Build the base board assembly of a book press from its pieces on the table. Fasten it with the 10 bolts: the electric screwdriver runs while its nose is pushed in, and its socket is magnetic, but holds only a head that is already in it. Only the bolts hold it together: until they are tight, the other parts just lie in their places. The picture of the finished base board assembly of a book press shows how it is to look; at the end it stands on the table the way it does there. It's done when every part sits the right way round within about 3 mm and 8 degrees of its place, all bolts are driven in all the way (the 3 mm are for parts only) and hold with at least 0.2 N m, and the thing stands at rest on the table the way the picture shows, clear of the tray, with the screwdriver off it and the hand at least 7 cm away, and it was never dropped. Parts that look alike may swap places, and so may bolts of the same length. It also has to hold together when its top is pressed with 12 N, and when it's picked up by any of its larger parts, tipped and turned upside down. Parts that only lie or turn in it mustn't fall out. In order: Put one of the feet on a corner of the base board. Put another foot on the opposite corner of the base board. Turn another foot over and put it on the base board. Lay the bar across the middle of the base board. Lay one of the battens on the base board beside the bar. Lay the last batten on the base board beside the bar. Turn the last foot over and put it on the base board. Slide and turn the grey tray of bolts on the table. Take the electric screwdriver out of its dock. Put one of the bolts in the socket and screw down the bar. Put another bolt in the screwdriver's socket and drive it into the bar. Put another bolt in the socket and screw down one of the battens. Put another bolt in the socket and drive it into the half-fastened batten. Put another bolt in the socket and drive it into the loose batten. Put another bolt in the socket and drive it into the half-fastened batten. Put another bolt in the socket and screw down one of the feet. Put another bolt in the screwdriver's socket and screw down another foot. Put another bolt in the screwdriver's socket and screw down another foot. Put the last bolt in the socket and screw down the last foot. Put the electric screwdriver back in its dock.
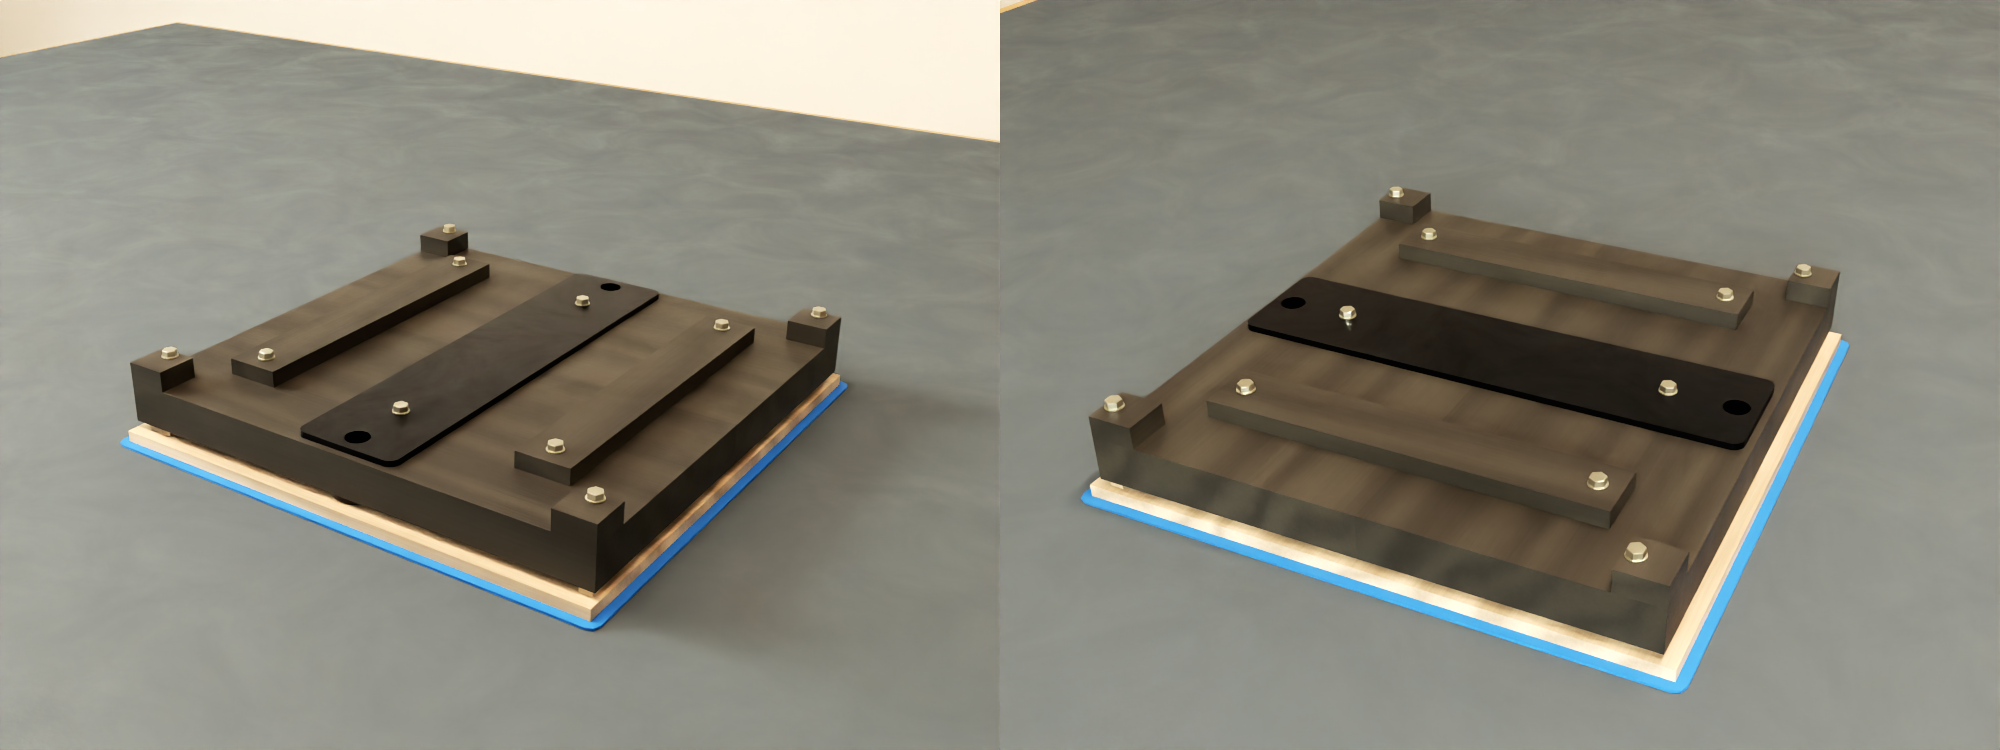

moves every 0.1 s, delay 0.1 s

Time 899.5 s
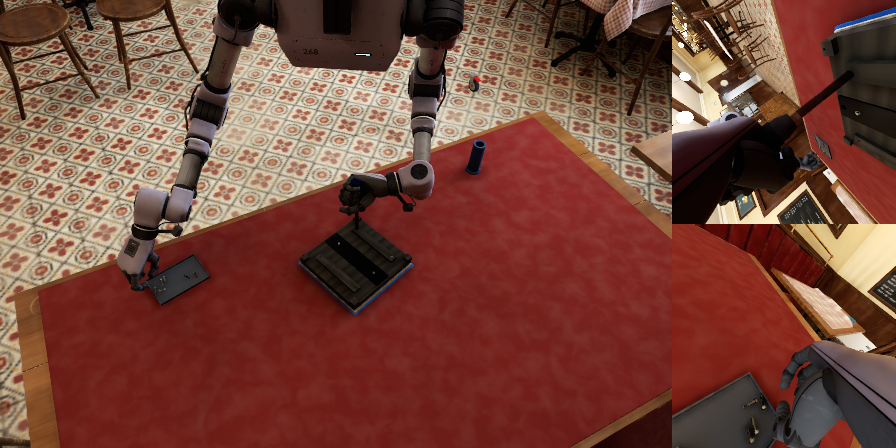C550 R375792442501600500451500413005t515532608i522561610m505543574r489540566l473538559e411729540 L502759475430514430568482428000t535437603i521462567m505463568r489467563l474469560e562727566

Li500494491m501493488r500492491l499490490
L501504501i500494490m501493488r500492491l499490489
Li500494490m501493487r500492490l499490489
Li500494491m501493487r500492490l499490489
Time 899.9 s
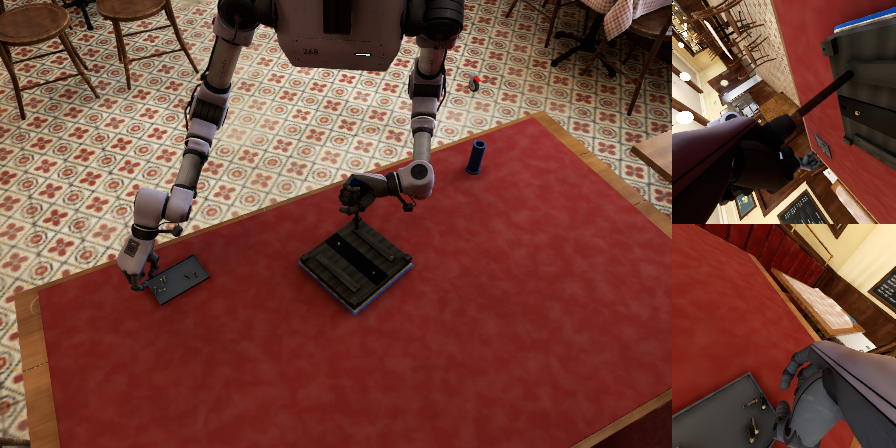C550 R375792442501600500451500413005t515532608i522561610m505543574r489540566l473538559e411729540 L502759475430514430568482428000t535437603i521462567m505463568r489467563l474469560e562727566

Li500494491m501493487r500492491l499490489
Li500494491m501493488r500492491l499490490
Li500494491m501493488r500492491l499490490
Li500494491m501493487r500492491l499490490
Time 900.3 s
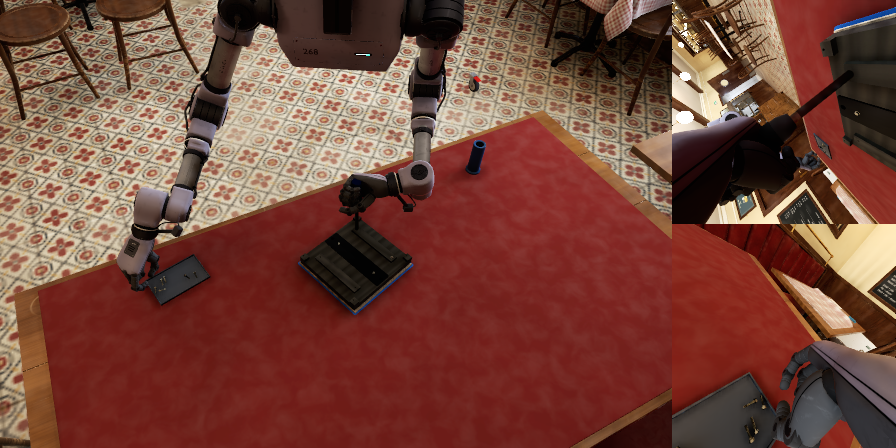C550 R375792442501600500451500413005t515532608i522561610m505543574r489540566l473538559e411729540 L502760475430514430568482428000t535437603i521462567m505463568r489467563l474469560e562727566

L500504502i500494490m501493487r500492490l499490489
Li500494490m501493487r500492490l499490489
Li500494491m501493488r500492490l499490489
Li500494491m501493488r500492491l499490489
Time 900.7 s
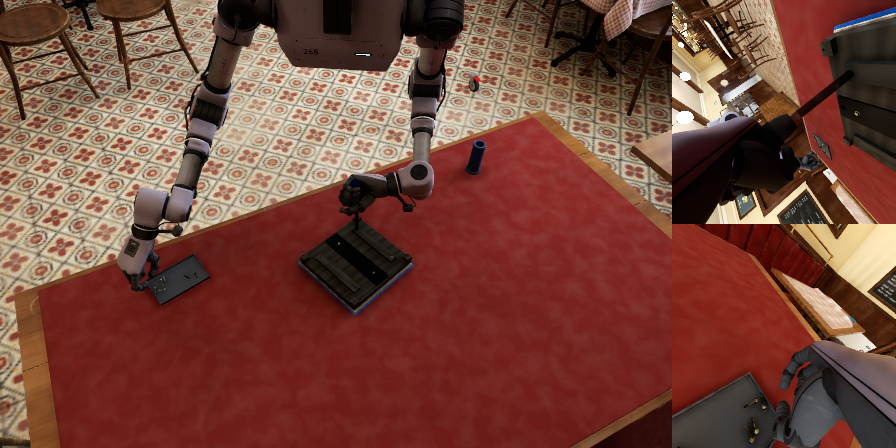C550 R375792442501600500451500413005t515532608i522561610m505543574r489540566l473538559e411729540 L502760475430514430568482428000t535437603i521462567m505463568r489467563l474469560e562727566

Li500494491m501493488r500492491l499490489
Li500494491m501493488r500492491l499490490
Li500494491m501493488r500492491l498489490
Li500494491m501493488r500492491l499490490
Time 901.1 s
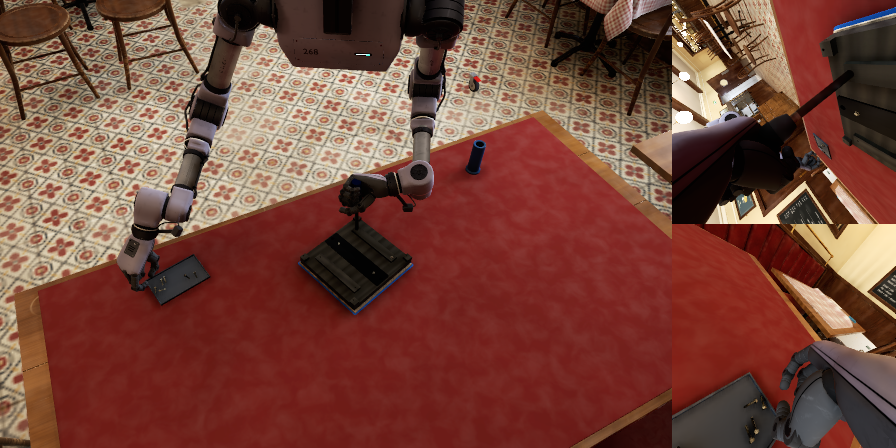C550 R375792442501600500451500413005t515532608i522561610m505543574r489540566l473538559e411729540 L502760475430514430568482429000t535437603i521462567m505463568r489467563l474469560e562727566

Li500494491m501493488r500492491l499490490
Li500494491m501493487r500492491l499490490
Li500494491m501493487r500492491l499490489
Li500494491m501493487r500492491l499490489
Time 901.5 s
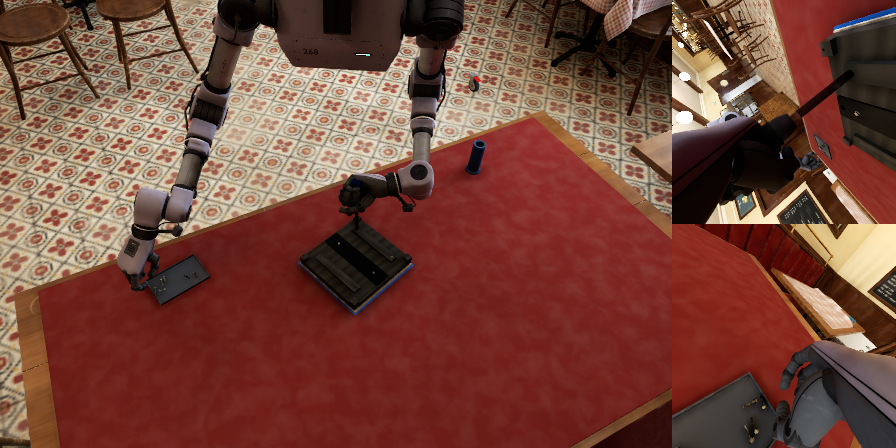C550 R375792442501600500451500413005t515532608i522561610m505543574r489540566l473538559e411729540 L501760475430514430568482429000t535437603i521462567m505463568r489467563l474469560e562727566

Li500494491m501493488r500492491l499490489
Li500494491m501493488r500492491l499490489
Li500494491m501493488r500492491l499490490
Li500494491m501493487r500492490l499490490
Li500494491m501493487r500492490l499490489
Li500494491m501493487r500492491l499490489
Li500494491m501493488r500492491l499490489
Li500494491m501493488r500492491l499490489
Li500494491m501493488r500492491l499490489
Li500494491m501493487r500492491l499490490
Li500494491m501493487r500492491l499490490
Li500494491m501493488r500492490l499490489
Li500494491m501493488r500492490l499490489
Li500494491m501493488r500492491l499490489
Li500494491m501493487r500492491l499490489
Li500494491m501493487r500492491l499490489
Li500494491m501493488r500492491l499490489
Li500494491m501493488r500492491l499490490
Li500494491m501493488r500492491l499490490
Li500494491m501493487r500492491l499490489
Li500494491m501493487r500492490l499490489
Li500494491m501493487r500492490l499490489
Li500494491m501493488r500492491l499490489
Li500494491m501493488r500492491l499490489
Li500494491m501493488r500492491l499490489
Li500494491m501493487r500492491l499490490
Li500494491m501493487r500492491l499490490
Li500494491m501493488r500492491l499490489
Li500494491m501493488r500492491l499490489
Li500494491m501493488r500492490l499490489
Li500494491m501493487r500492490l499490489
Li500494491m501493487r500492491l499490489
Li500494491m501493488r500492491l499490489
Li500494491m501493488r500492491l499490490
Li500494491m501493488r500492491l499490490
Li500494491m501493487r500492491l499490489
Li500494491m501493487r500492491l499490489
Li500494491m501493487r500492491l499490489
L501504502i500494491m501493488r500492491l499490489
Li500494491m501493488r500492491l499490489
Li500494491m501493488r500492491l499490489
Li500494491m501493487r500492491l499490489
Li500494491m501493487r500492491l499490490
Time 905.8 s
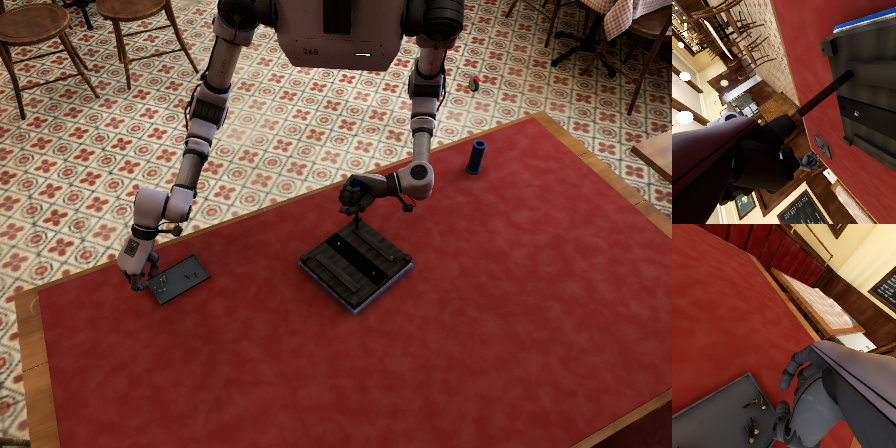C550 R375792442501600500451500413005t515532608i522561610m505543574r489540566l473538559e411729540 L501760475430514430568482428000t535437603i521462567m505463568r489467563l474469560e562727566

Li500494491m501493488r500492491l499490490
Li500494491m501493488r500492491l499490489
Li500494491m501493487r500492490l499490489
Li500494491m501493487r500492490l499490489
Li500494491m501493488r500492491l499490489
Li500494491m501493488r500492491l499490489
Li500494491m501493488r500492491l499490490
Li500494491m501493487r500492491l499490490
Li500494491m501493487r500492491l499490490
Li500494491m501493488r500492491l499490489
Li500494491m501493488r500492491l499490489
Li500494491m501493488r500492491l499490489
Li500494491m501493487r500492491l499490489
Li500494491m501493487r500492491l499490489
Li500494491m501493488r500492491l499490489
Li500494491m501493488r500492491l499490489
Li500494491m501493488r500492491l499490490
Li500494491m501493487r500492491l499490490
Li500494491m501493487r500492490l499490489
Li500494491m501493487r500492490l499490489
Li500494491m501493488r500492491l499490489
Li500494491m501493488r500492491l499490489
Li500494491m501493488r500492491l499490489
Li500494491m501493488r500492491l499490489
Li500494491m501493488r500492491l499490490
Li500494491m501493488r500492491l499490490
Li500494491m501493488r500492491l499490490
Li500494491m501493487r500492491l499490489
Li500494491m501493487r500492491l499490489
Li500494491m501493488r500492491l499490489
Li500494491m501493488r500492491l499490489
Li500494491m501493488r500492491l499490489
Li500494491m501493488r500492491l499490489
Li500494491m501493488r500492491l499490489
Li500494491m501493488r500492491l499490489
Li500494491m501493488r500492491l499490490
Li500494491m501493488r500492491l499490490
Li500494491m501493487r500492491l499490489
Li500494491m501493487r500492491l499490489
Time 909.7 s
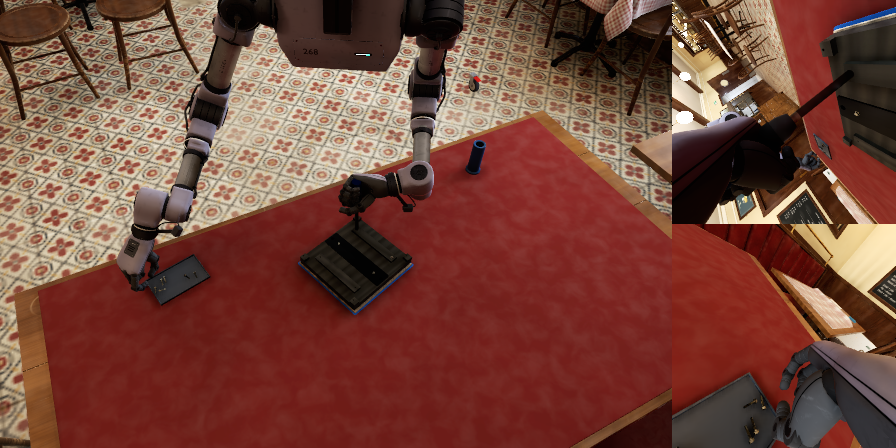C550 R375792442501600500451500413005t515532608i522561610m505543574r489540566l473538559e411729540 L501760475430514430568482428000t535437603i521462567m505463568r489467563l474469560e562727566

Li500494491m501493488r500492491l499490489
Li500494491m501493488r500492491l499490489
Li500494491m501493488r500492491l499490489
Li500494491m501493488r500492490l499490489
Li500494491m501493488r500492490l499490490
Li500494491m501493488r500492491l499490490
Li500494491m501493488r500492491l499490490
Li500494491m501493487r500492491l499490489
Li500494491m501493487r500492491l499490489
Li500494491m501493488r500492491l499490489
Li500494491m501493488r500492491l499490489
Li500494491m501493488r500492491l499490489
Li500494491m501493488r500492491l499490489
Li500494491m501493488r500492491l499490489
Li500494491m501493488r500492491l499490490
Li500494491m501493488r500492491l499490490
Li500494491m501493488r500492491l499490489
Li500494491m501493487r500492491l499490489
Li500494491m501493487r500492491l499490489
Li500494491m501493488r500492491l499490489
Li500494491m501493488r500492491l499490489
Li500494491m501493488r500492491l499490489
Li500494491m501493488r500492491l499490490
Li500494491m501493488r500492491l499490490
Li500494491m501493488r500492491l499490490
Li500494491m501493487r500492491l499490489
Li500494491m501493487r500492491l499490489
Li500494491m501493488r500492491l499490489
Li500494491m501493488r500492491l499490489
Li500494491m501493488r500492491l499490489
Li500494491m501493488r500492491l499490489
Li500494491m501493488r500492491l499490489
Li500494491m501493488r500492491l499490490
Li500494491m501493488r500492491l499490490
Li500494491m501493488r500492491l499490489
Rt501502498i500496502 Li500494491m501493487r500492491l499490489
Rt503507491i499494510 Li500494491m501493487r500492491l499490489
Rt505510482i499491514 Li500494491m501493488r500492491l499490489
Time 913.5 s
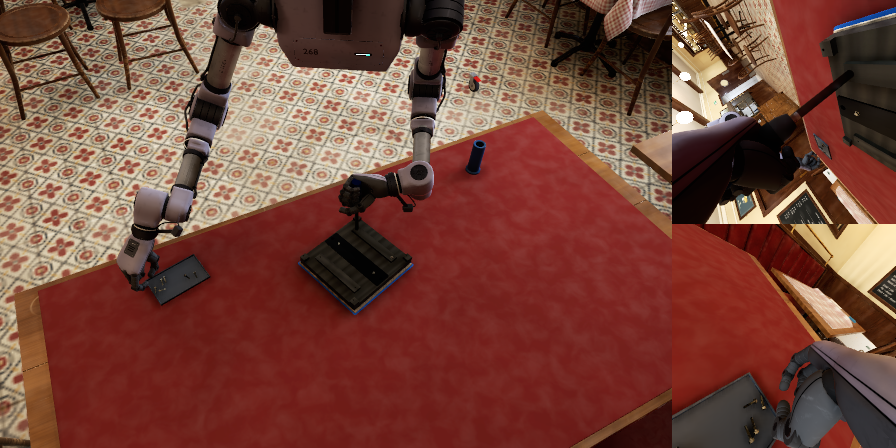C550 R375792442501600500451500413004t515533608i522560610m505543574r489540566l473538559e411729540 L501760475430514430568482428000t535437603i521462567m505463568r489467563l474469560e562727566

Rt504510479i499490510 Li500494491m501493488r500492491l499490489
Rt503505483 Li500494491m501493488r500492491l499490489
Li500494491m501493488r500492491l499490490
Rt501500495i500496499 Li500494491m501493488r500492491l499490490
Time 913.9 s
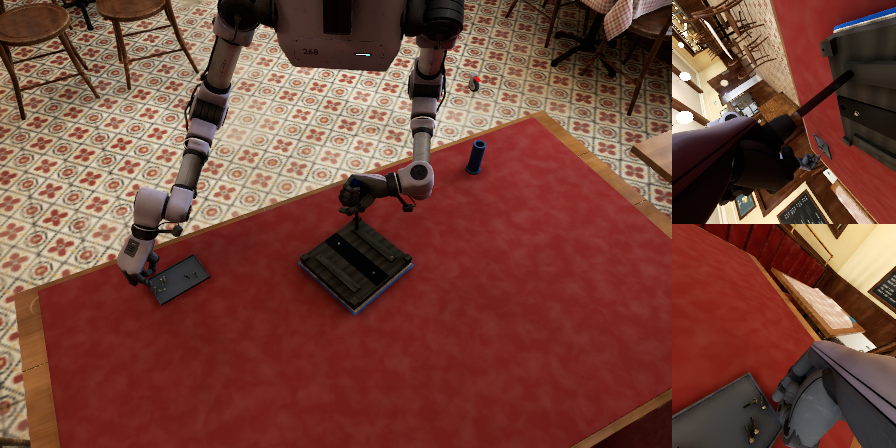C550 R375792442501600500451500413000t521544584i521549625m505543574r489540566l473538559e411729540 L501760475430514430568482428000t535437603i521462567m505463568r489467563l474469560e562727566

Ri500498500 Li500494491m501493488r500492491l499490489
Rt500500499 Li500494491m501493488r500492491l499490489
Li500494491m501493488r500492491l499490489
Li500494491m501493488r500492491l499490489
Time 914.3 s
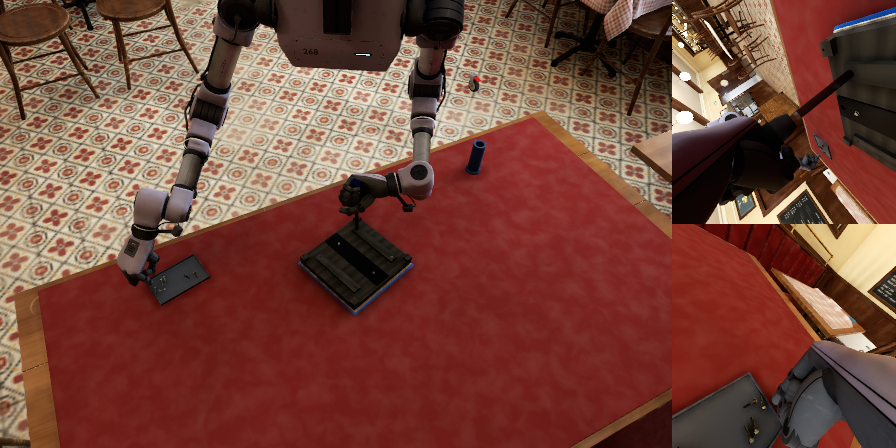C550 R375792442501600500451500413000t521544580i520546624m505543574r489540566l473538559e411729540 L501760475430514430568482428000t535437603i521462567m505463568r489467563l474469560e562727566

Li500494491m501493488r500492491l499490489
R502501501 Li500494491m501493488r500492491l499490490
R507505503 Li500494491m501493488r500492491l499490490
R511508505 Li500494491m501493488r500492491l499490489
R510509505 Li500494491m501493488r500492490l499490489
R507508503 Li500494491m501493487r500492490l499490489
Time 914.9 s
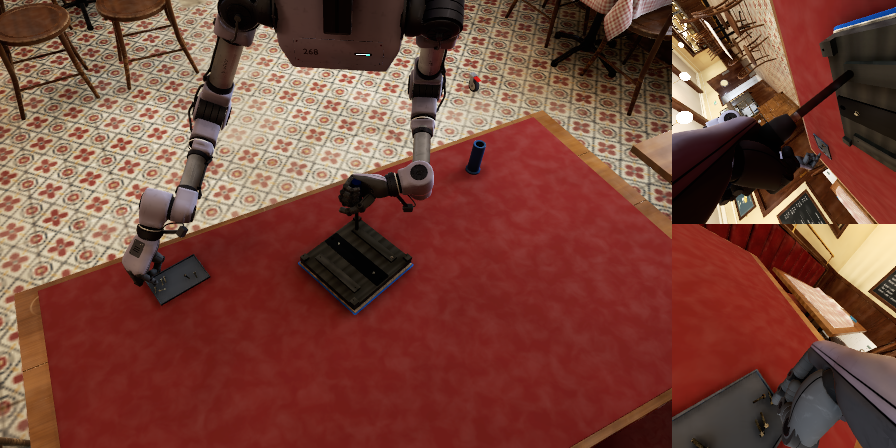C550 R378794443501600500451500413000t521544580i520546624m505543574r489540566l473538559e413730541 L502760475430514430568482428000t535436603i521462567m505463568r489467563l474469560e562727566

R504507501 Li500494491m501493487r500492491l499490489
R501507500 Li500494491m501493488r500492491l499490489
R500506499 Li500494491m501493488r500492491l499490490
R501505498 Li500494491m501493488r500492491l499490490
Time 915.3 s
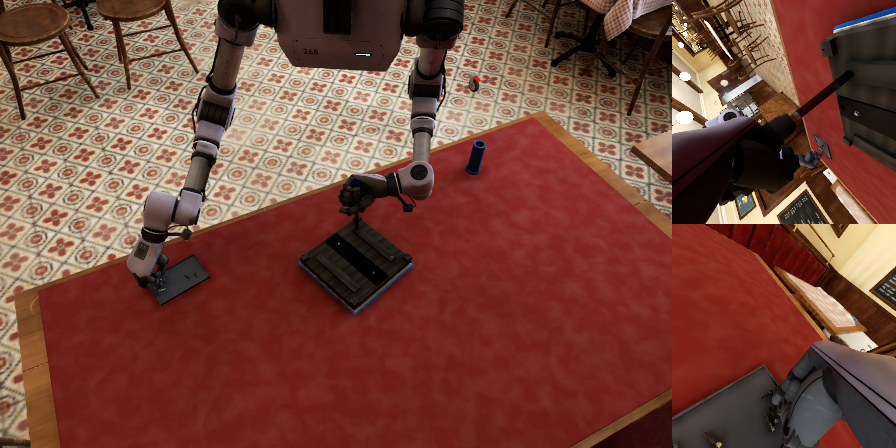C550 R379797443501600500451500413000t521544580i520546624m505543574r489540566l473538559e415731540 L501760475430514430568482428000t535436603i521462567m505463568r489467563l474469560e562727566

R502503497 Li500494491m501493488r500492491l499490490
R502501495 Li500494491m501493488r500492491l499490489
R502500495 Li500494491m501493488r500492491l499490489
R503500495 Li500494491m501493488r500492491l499490489
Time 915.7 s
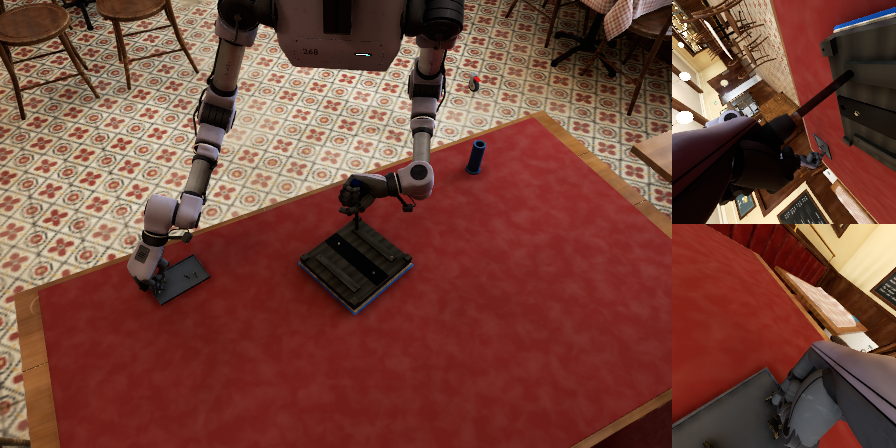C550 R380798441500600500451500413000t521544580i520546624m505543574r489540566l473538559e416732538 L501760475430514430568482428000t535436603i521462567m505463568r489467563l474469560e562727566

R504500495 Li500494491m501493488r500492491l499490489
R505500496 Li500494491m501493488r500492491l499490489
R505501497 Li500494491m501493488r500492491l499490489
R506501497 Li500494491m501493488r500492491l499490489
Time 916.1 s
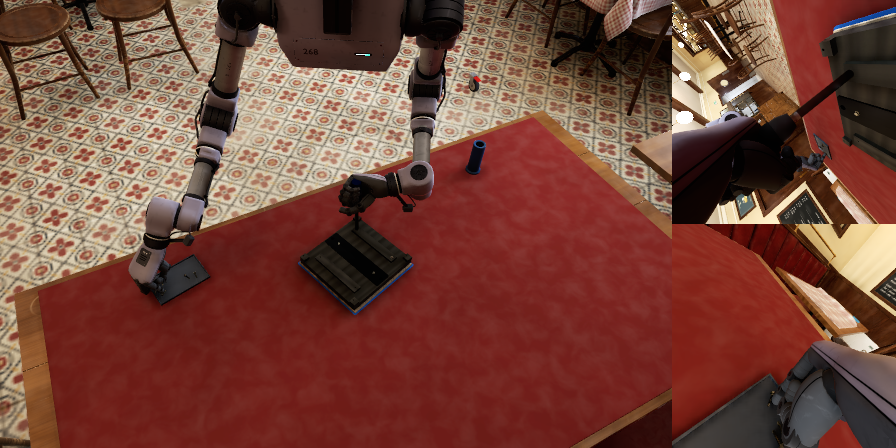C550 R381798439501600500451500413000t521544580i520546624m505543574r489540566l473538559e418732536 L501760475430514430568482428000t535436603i521462567m505463568r489467563l474469560e562727566

R506500497 Li500494491m501493488r500492491l499490490
R507500498 Li500494491m501493488r500492491l499490490
R507500499 Li500494491m501493488r500492491l499490489
R507500500 Li500494491m501493488r500492491l499490489
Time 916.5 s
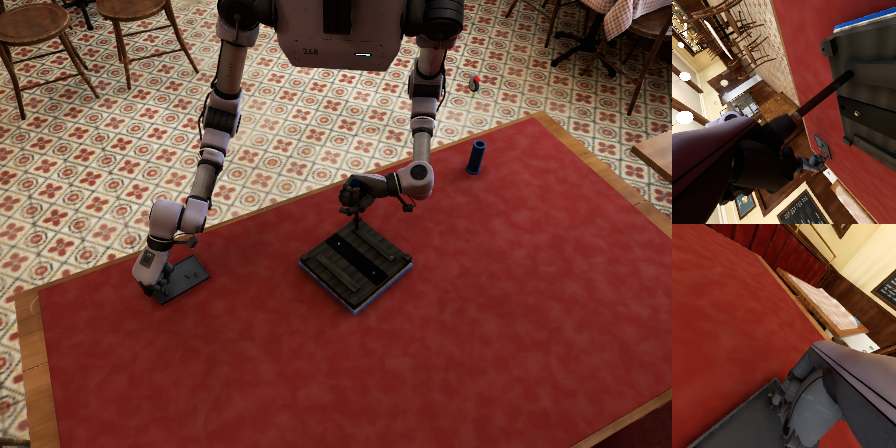C550 R384798438501600500451500413000t521544580i520546624m505543574r489540566l473538559e420733535 L501760475430514430568482428000t535436603i521462567m505463568r489467563l474469560e562727566

R506500501 Li500494491m501493488r500492491l499490489
R507501502 Li500494491m501493488r500492491l499490489
R507501503 Li500494491m501493488r500492491l499490489
R506501504 Li500494491m501493488r500492491l499490489
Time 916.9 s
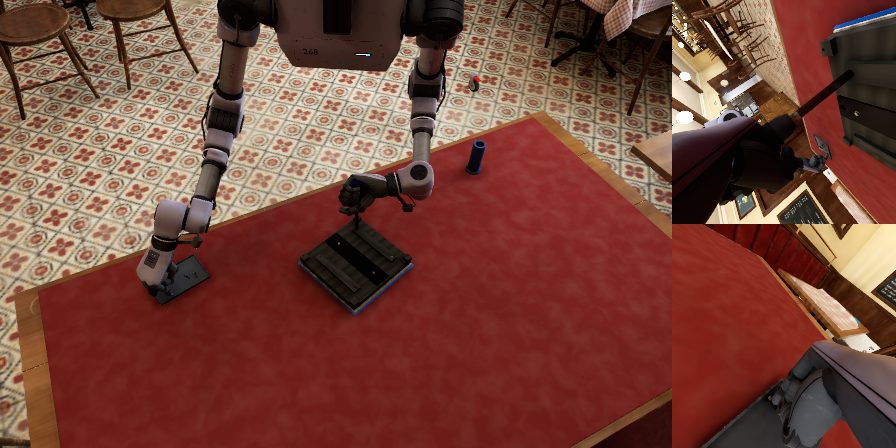C550 R386798438500600500451500413000t521544580i520546624m505543574r489540566l473538559e422733535 L501760475430514430568482428000t535436603i521462567m505463568r489467563l474469560e562727566

R505500504 Li500494491m501493488r500492491l499490490
R505500505 Li500494491m501493488r500492491l499490490
R505500505 Li500494491m501493488r500492491l499490490
R505500505 L501504502i500494491m501493488r500492491l499490489
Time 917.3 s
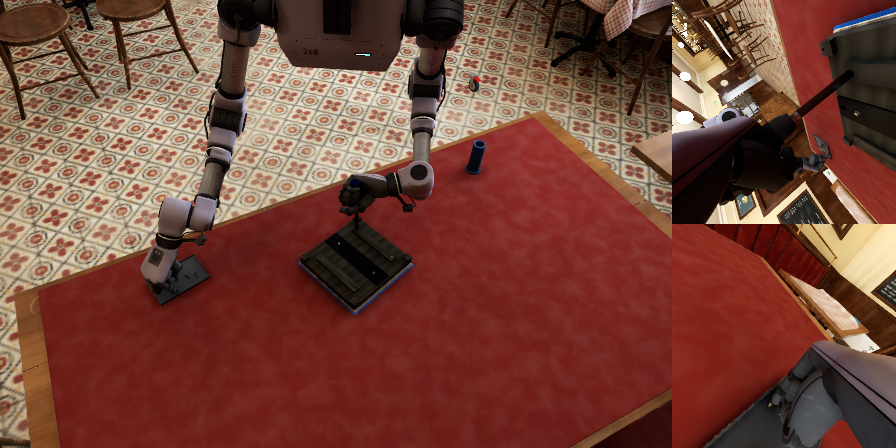C550 R389798439500600500451500413000t521544580i520546624m505543574r489540566l473538559e424734537 L501760475430514430568482428000t535436603i521462567m505463568r489467563l474469560e562727566

R503497504 Li500494491m501493488r500492491l499490489
R501493503 Li500494491m501493488r500492491l499490489
R500489501 Li500494491m501493488r500492491l499490489
R501486500 Li500494491m501493488r500492491l499490489
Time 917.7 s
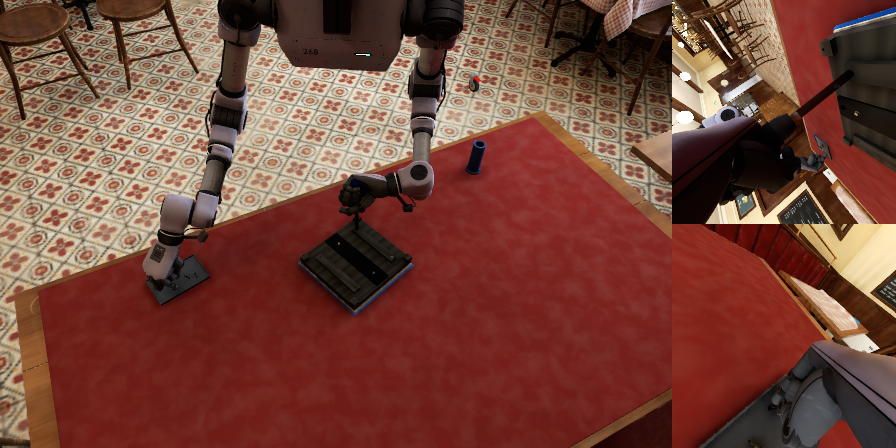C550 R390796441500600500451500413000t521544580i520546624m505543574r489540566l473538559e424734539 L501760475430514430568482428000t535436603i521462567m505463568r489467563l474469560e562727566

R501485501 Li500494491m501493488r500492491l499490489
R500487501 Li500494491m501493488r500492491l499490489
R499492500 Li500494491m501493488r500492491l499490489
R500497500 Li500494491m501493488r500492491l499490490
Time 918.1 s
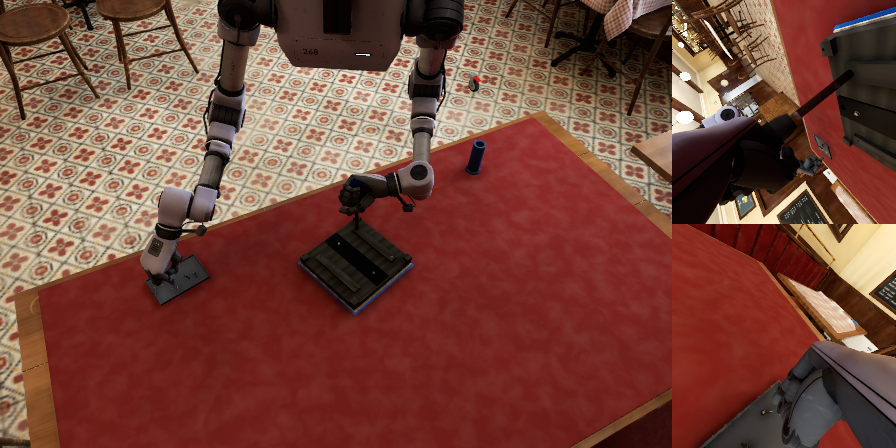C550 R390790441500600500451500413000t521544580i520546624m505543574r489540566l473538559e422733541 L501760475430514430568482428000t535436603i521462567m505463568r489467563l474469560e562727566

Li500494491m501493488r500492491l499490490
Li500494491m501493488r500492491l499490489
Li500494491m501493488r500492491l499490489
Li500494491m501493488r500492491l499490489
Rt500500501i500503501 Li500494491m501493488r500492491l499490489
Rt499500511i501515504 Li500494491m501493488r500492491l499490489
Rt497486534i503535505 Li500494491m501493488r500492491l499490489
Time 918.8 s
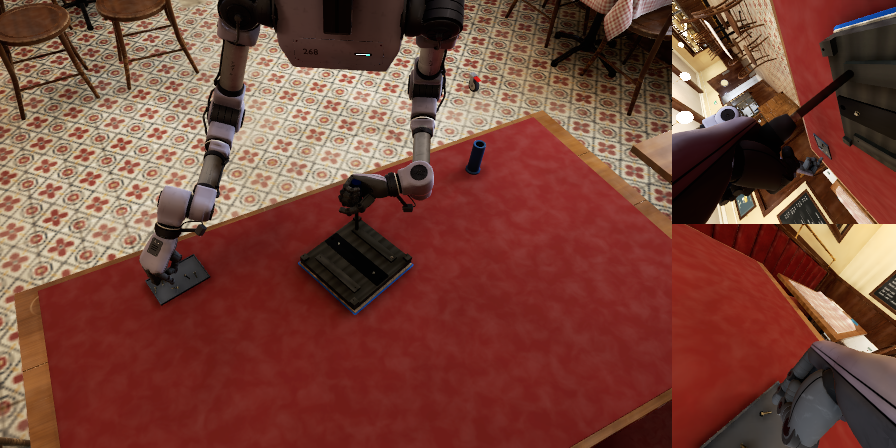C550 R390789441501600500451500413000t521544581i520546624m505543574r489540566l473538559e422733541 L501760475430514430568482428000t535436603i521462567m505463568r489467563l474469560e562727566

Rt495460542i504546502 Li500494491m501493488r500492491l499490490
Rt495449528i504542497 Li500494491m501493488r500492491l499490490
Rt498460508i503529495 Li500494491m501493488r500492491l499490489
Rt499480498 Li500494491m501493488r500492491l499490489
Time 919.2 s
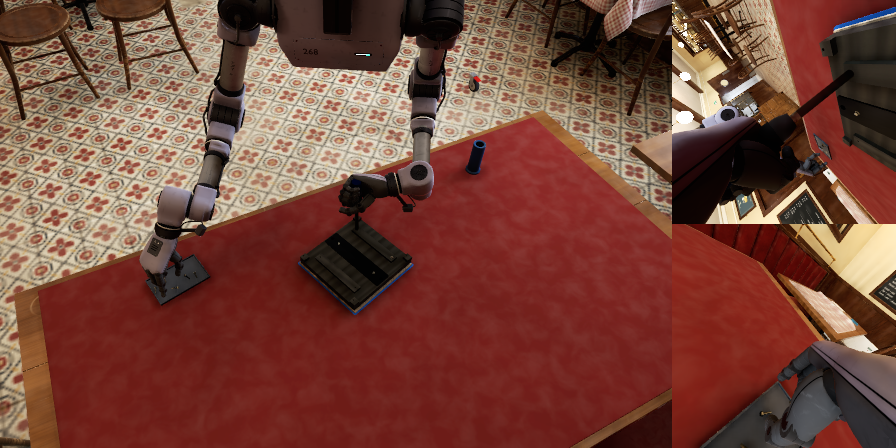C550 R390789441501600500451500413043t516508625i524590628m505543574r489540566l473538559e422733541 L501760475430514430568482428000t535436603i521462567m505463568r489467563l474469560e562727566

Rt500492498 Li500494491m501493488r500492491l499490489
Li500494491m501493488r500492491l499490489
Li500494491m501493488r500492491l499490489
Rt500506501i500498500 Li500494491m501493488r500492491l499490489
Rt500510501i500495500 Li500494491m501493488r500492491l499490490
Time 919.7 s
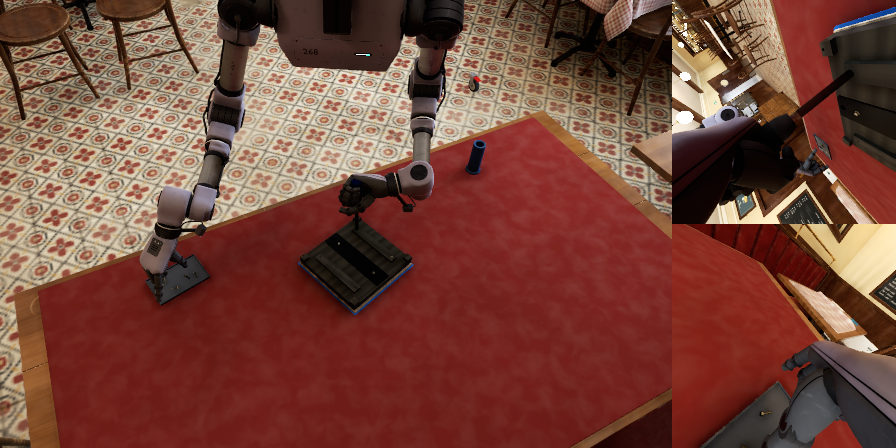C550 R390789441501600500451500413070t515488623i526603625m505543574r489540566l473538559e422733541 L501760475430514430568482428000t535436603i521462567m505463568r489467563l474469560e562727566

Rt499511501i499493500 Li500494491m501493488r500492491l499490490
Rt500510499i500494499 Li500494491m501493488r500492491l499490489
Rt500510494i500495498 Li500494491m501493488r500492491l499490489
Rt500511489i499494496 Li500494491m501493488r500492491l499490489
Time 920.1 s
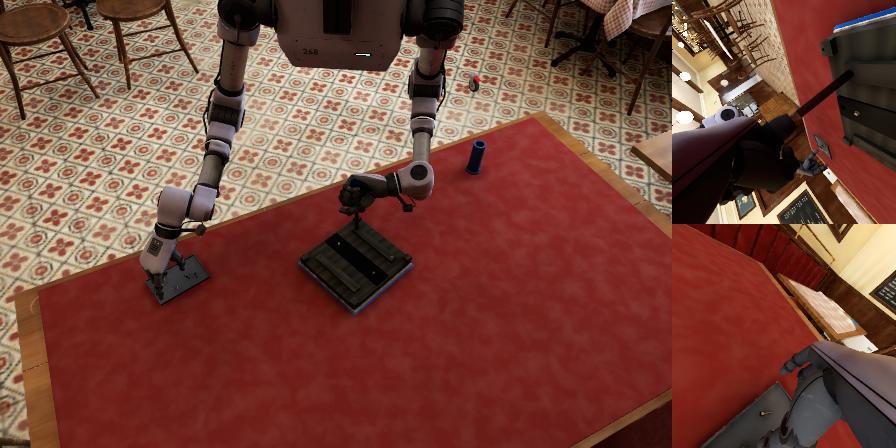C550 R390789441501600500451500413052t515501624i525593627m505543574r489540566l473538559e422733541 L501760475430514430568482428000t535436603i521462567m505463568r489467563l474469560e562727566

Rt500510486i499492492 Li500494491m501493488r500492491l499490489
Rt500510490i499491489 Li500494491m501493488r500492491l499490489
Rt500510495i499491488 Li500494491m501493488r500492491l499490489
Rt500510498i499491492 Li500494491m501493488r500492491l499490490
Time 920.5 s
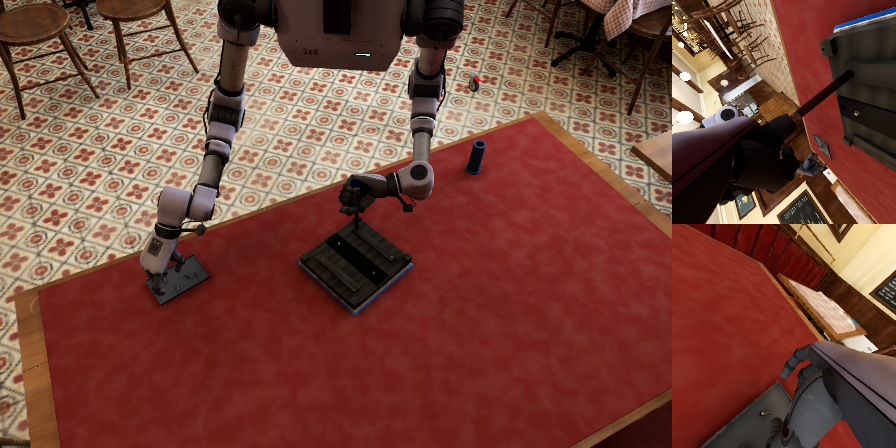C550 R390789441501600500451500413032t515515610i524582618m505543574r489540566l473538559e422733541 L501760475430514430568482428000t535436603i521462567m505463568r489467563l474469560e562727566

Rt500510499i499491496 Li500494491m501493488r500492491l499490490
Rt500510500i499491499 Li500494491m501493488r500492491l499490489
Ri499490500 Li500494491m501493488r500492491l499490489
Ri499495500 Li500494491m501493488r500492491l499490489
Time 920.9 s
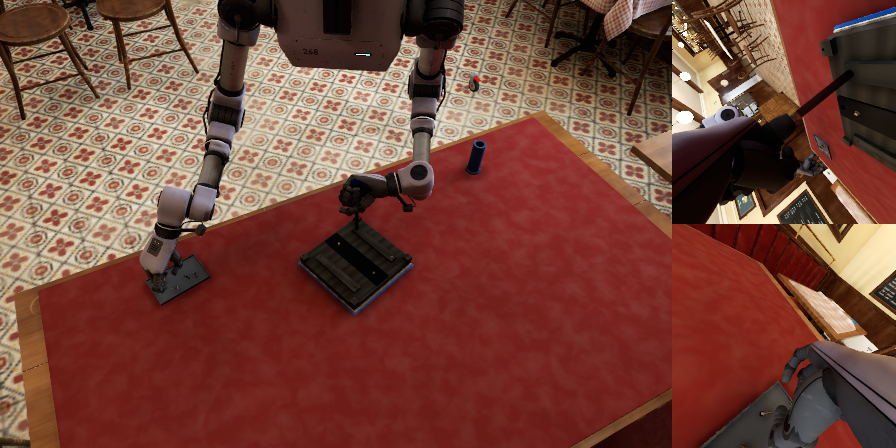C550 R390789441501600500451500413014t515528608i523570610m505543574r489540566l473538559e422733541 L501760475430514430568482428000t535436603i521462567m505463568r489467563l474469560e562727566

Rt500502500i499495500 Li500494491m501493488r500492491l499490489
Rt500493499i500497499 Li500494491m501493488r500492491l499490489
Rt501501497i499490496m500500498r500500498l500500498 Li500494491m501493488r500492491l499490489
Rt502512494i499484492m500500497r500500497 Li500494491m501493488r500492491l499490490
